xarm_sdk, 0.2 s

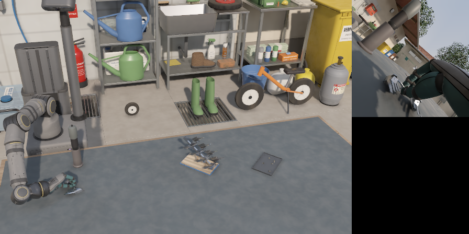R 482 105 782, -27 62 -74, -29 68 68, 0, tips 13 34 105, 18 45 106, 3 45 105. Base. Camera 1741 211 1843, -82 23 -52, 26 97 1
arm.set_servo_cartesian([481.6, 104.8, 782.1, 137.4, 0.3, -156.7])
arm.set_gripper_position(0)
arm.move_thumb(13.0, 33.9, 105.0)
arm.move_index(18.2, 45.4, 105.5)
arm.move_middle(3.3, 45.2, 105.3)
base.move(0.0, 0.0, 0.0)

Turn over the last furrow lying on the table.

arm.set_servo_cartesian([481.6, 104.9, 782.2, 137.4, 0.2, -156.7])
arm.move_thumb(13.0, 38.4, 103.0)
arm.move_index(17.2, 42.5, 104.6)
arm.move_middle(3.3, 44.1, 105.1)
